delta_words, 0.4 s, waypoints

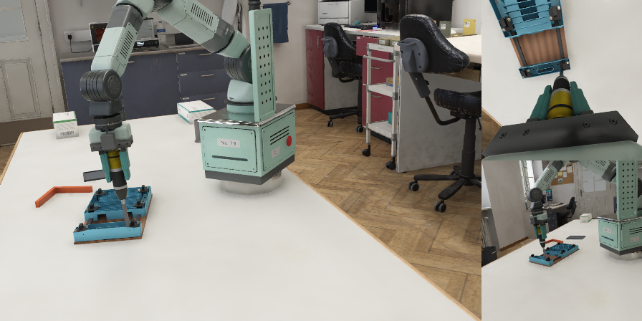R -329 412 1254, 5 100 -1, 100 -5 7, 34. Camera 1347, -2 30 95, 100 6 0

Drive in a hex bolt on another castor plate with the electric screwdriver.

R left 66 down 10 away 9 tipnear 3 tipright 27 close 33
